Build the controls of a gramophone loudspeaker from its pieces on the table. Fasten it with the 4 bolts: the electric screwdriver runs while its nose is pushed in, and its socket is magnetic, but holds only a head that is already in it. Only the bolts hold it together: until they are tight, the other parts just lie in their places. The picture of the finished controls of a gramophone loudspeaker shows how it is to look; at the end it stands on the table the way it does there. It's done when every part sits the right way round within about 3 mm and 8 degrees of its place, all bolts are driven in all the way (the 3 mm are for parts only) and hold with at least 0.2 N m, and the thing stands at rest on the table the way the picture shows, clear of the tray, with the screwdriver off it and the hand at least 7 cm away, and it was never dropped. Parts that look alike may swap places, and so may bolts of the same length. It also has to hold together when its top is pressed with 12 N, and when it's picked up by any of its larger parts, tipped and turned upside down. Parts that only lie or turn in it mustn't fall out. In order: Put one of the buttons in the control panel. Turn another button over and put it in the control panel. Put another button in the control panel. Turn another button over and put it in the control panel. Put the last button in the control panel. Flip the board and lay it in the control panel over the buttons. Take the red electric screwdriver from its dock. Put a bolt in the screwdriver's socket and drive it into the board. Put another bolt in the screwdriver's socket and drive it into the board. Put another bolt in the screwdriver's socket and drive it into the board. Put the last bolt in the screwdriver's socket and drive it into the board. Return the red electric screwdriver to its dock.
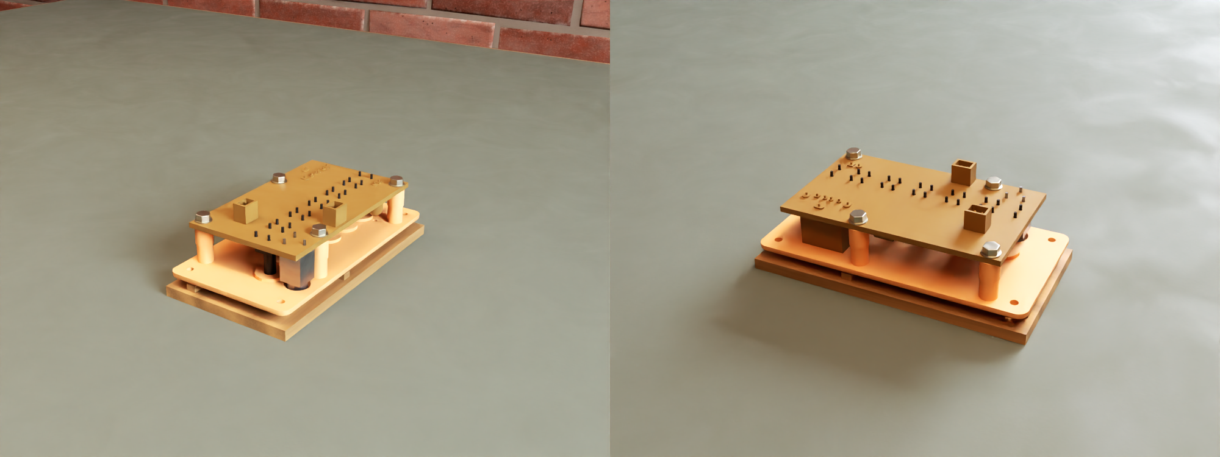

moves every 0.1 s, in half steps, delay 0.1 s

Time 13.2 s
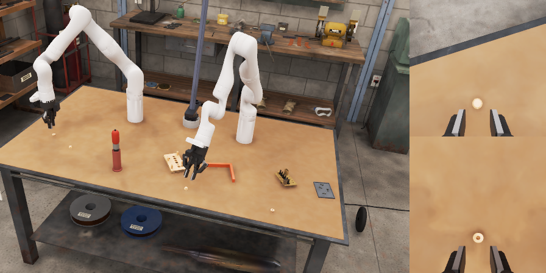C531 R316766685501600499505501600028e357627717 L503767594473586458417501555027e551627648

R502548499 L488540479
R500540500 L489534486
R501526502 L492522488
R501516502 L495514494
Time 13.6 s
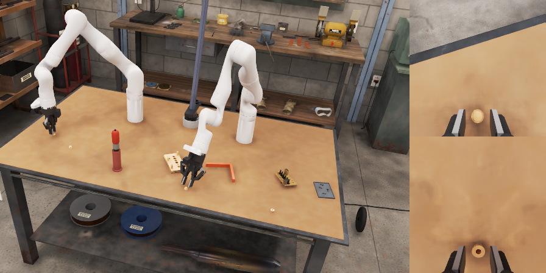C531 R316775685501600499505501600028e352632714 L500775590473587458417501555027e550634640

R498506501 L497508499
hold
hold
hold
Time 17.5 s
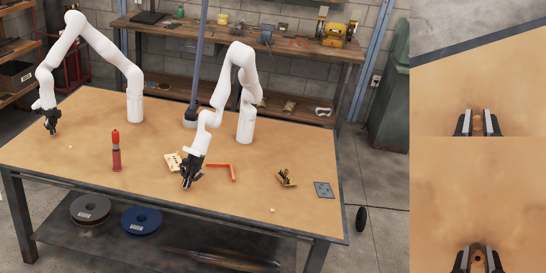C531 R317775685500600499504501600014e353632715 L500774589473586458417501555011e549633640

R552456479500484500500 L520442459
R571456477500476500500e559460498 L525440446
R585456474502472499500 L528442433
R591460472502470499500 L530454432
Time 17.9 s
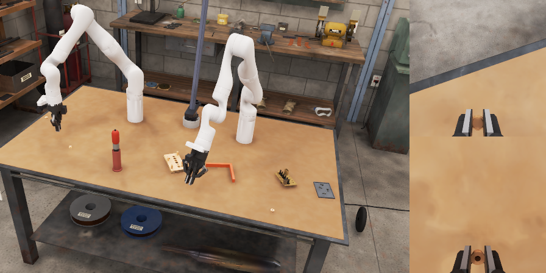C531 R328766681500600499492501600014e362625715 L503763581473586457417501555011e548627649

R594468470500470500500 L525464441
R598472468500468500500 L518478458
R601472465500468500500 L514488473
R599474466502470499500 L507494488
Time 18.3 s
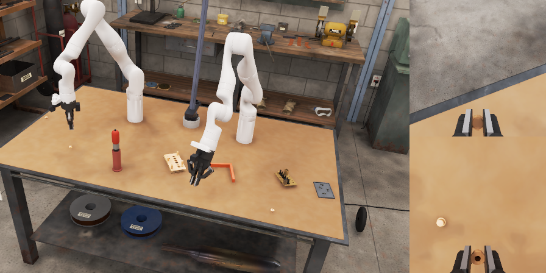C531 R348759675500600499469501595014e375617716 L509755568473587458417501555011e547626651

R600480468501470497500 L504498494
R601482469499468498500
R602484468500468500500
R602486468500468500500
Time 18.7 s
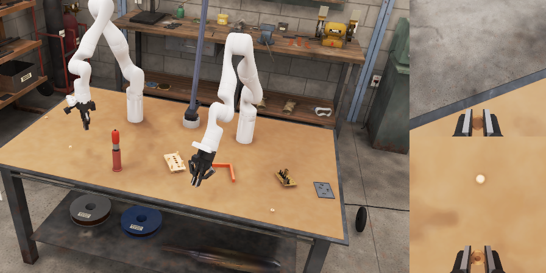C531 R369754668501600499448501586014e385614716 L510754567473586458417501555011e547626651

R603486466500470500500
R603488464499470498500
R604492463501468497500
R604496463499468498500
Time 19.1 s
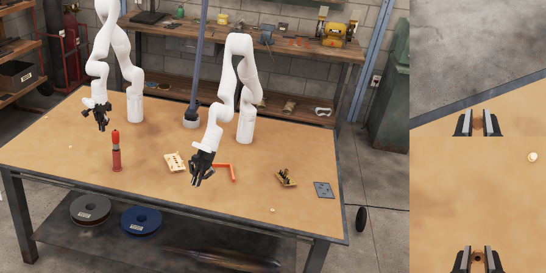C531 R391751661500600499430501572014e393612713 L510754567473587458417501555011e547626651

R604498463500470500500
R603500464500470500500
R603502464500468500500e535512457
R603504464500468500500
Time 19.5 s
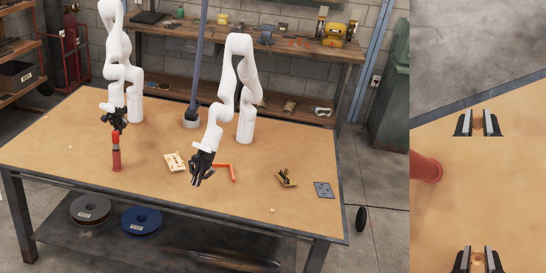C531 R413750653501600500416501554014e398614706 L510754567473587458417501555011e547626651

R601502465500468500500
R603502464499470498500
R607506464499468498500
R607508464500468500500
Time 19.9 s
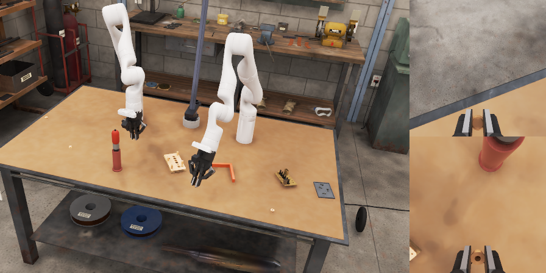C531 R435751645501600500405501532014e405618695 L510754567473587458417501555011e547626651

R603510466498470501500
R602512467497470499500
R601520469500468500500
R599526470500468500500
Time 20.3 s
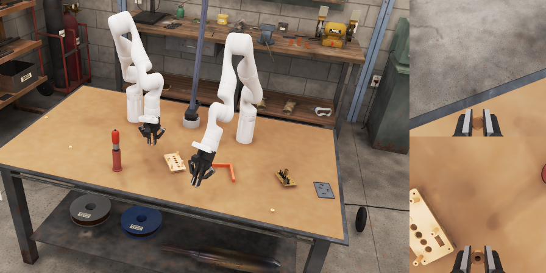C531 R457753638501600500400501510014e415625683 L510754567473587458417501555011e547626651

R599528470500470500500e562546450
R591530472497472499500
R581536474497474499500
R560538478498480501500
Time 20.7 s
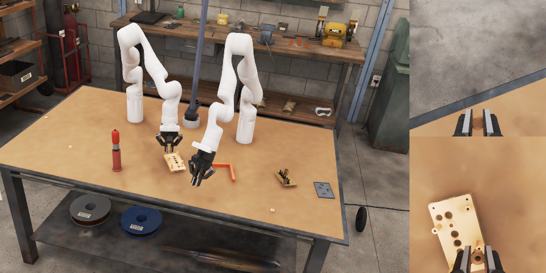C531 R478759632501600501401501487014e427635672 L510754567473587458417501555011e547626651

R545530483500484500500
R528522489499490498500
R513518496
R505510497
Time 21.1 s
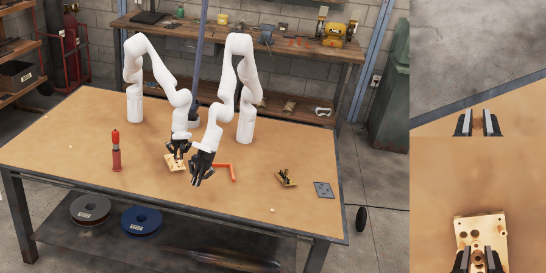C531 R488765628501600501403501475014e434643666 L510754567473586458417501555011e547626651

hold
hold
hold
hold
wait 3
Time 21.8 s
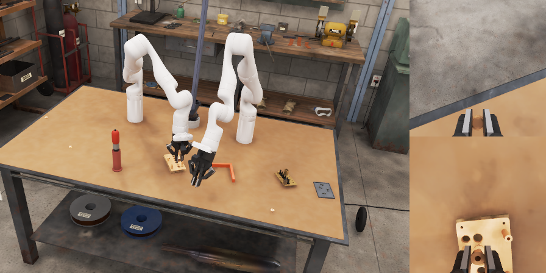C531 R488767628501600500403502475014e435643665 L510754567473586458417501555011e547626650

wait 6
R500504500
R499510498
R499518498501500502500
R500524496
R502524495
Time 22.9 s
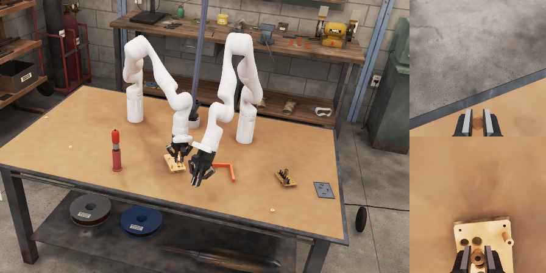C531 R488769628501600501403501475014e435645664 L510754567473586458417501555011e547626650

R502522495
R504518498
R502514499
R500510500
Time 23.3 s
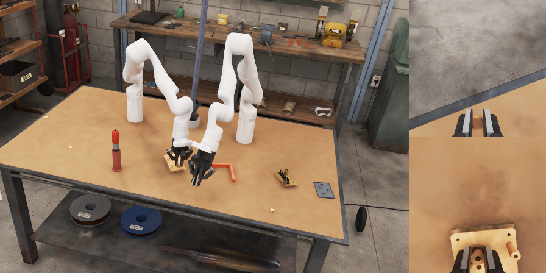C531 R489774627501600501403501475014e437648662 L510754567473586458417501555011e547626650

hold
R500504500
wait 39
R500504500500500500514
R500504500500500500506
hold
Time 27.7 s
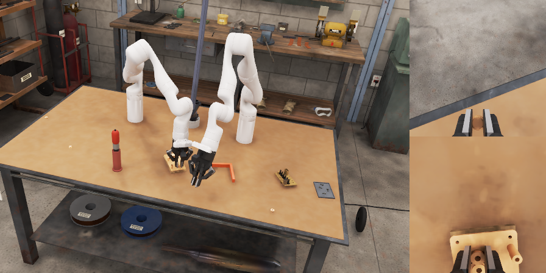C531 R489775627501600500403501475014e437648662 L510754567473586458417501555011e547626650

hold
hold
hold
hold
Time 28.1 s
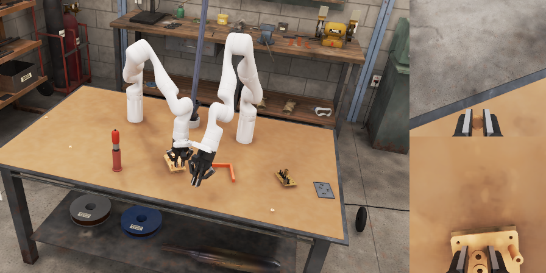C531 R489775627501600500403501475021e437648662 L510754567473586458417501555011e547626650

R498500501 L499496503502496504500
R496494502 L499492507506492508500
R496480502 L497484512511486514500
R500464500 L496476520518478523500
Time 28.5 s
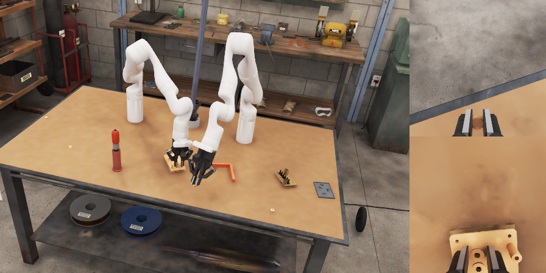C531 R488774627500600501403501475021e437648662 L509753568471587459414496552011e548626651

R497450493500502496500 L494464529526466532500
R490444483502508490505 L493458541535458541500
R481438469505516482500 L490456549540454543500e528480522
R480436463507520472500 L490454549545452543500
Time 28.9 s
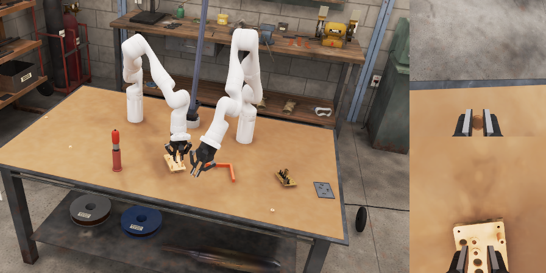C531 R487763625506600501402506479021e432643665 L508745575459586468409466523011e553622654

R473440458510524466500 L489454550547454542500e517484521
R471440454513528463500 L494456547547456537500
R471440454516530459500 L492458548548458535500
R470440457518530458500 L491464546550462529500
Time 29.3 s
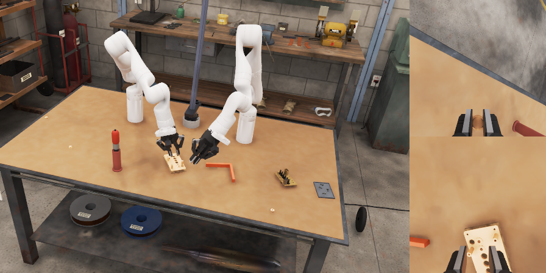C531 R482750616530595505405530498026e413642665 L506736586444580479423441477011e558618659

R472440460518528458500 L492468544549466528500
R475440467520526459500 L493468541548468526500
R477436475523526460500 L496468542549468523500
R479434484524524462500 L496468542550470520500
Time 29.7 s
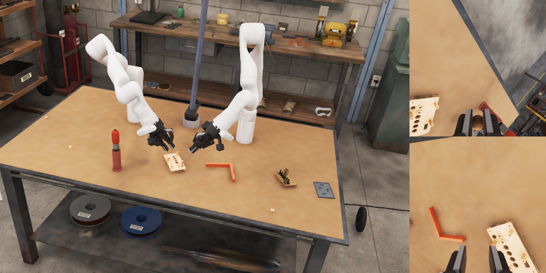C531 R477737608557582508419554522026e392647664 L504728595433573490446443438011e561617661

R483432493524522462500 L496470542552472520500
R485432505527520463500 L496470542552474520500
R486430511528518462500e436524515 L496470542553474517500
R491436522530516461500 L493470541554476516500
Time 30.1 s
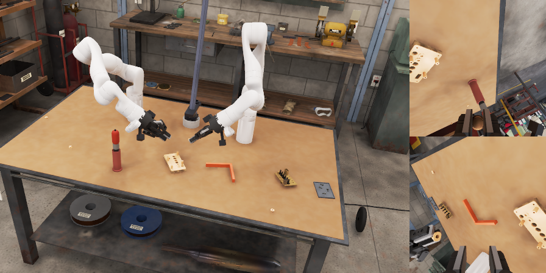C531 R473722608577562510440567544026e377652666 L504722604424565501469465411011e563616661

R498442532531516463500 L490472540553478514500
R502448541531514463500 L494472538554480512500
R508454549529512464500 L493472541556480511500
R513466556532508465500 L494470543556482511500
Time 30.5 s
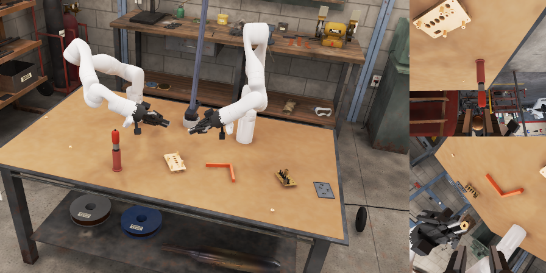C531 R473709615592538511464568564026e364656671 L502715613417555511488502401011e565616660

R521470558532506465500 L495470545558484510500
R521476552527506469500 L495470545559486507500
R523480549523504474500 L493470546560486504500
R528484544520504477500 L491472546560488504500e493506490
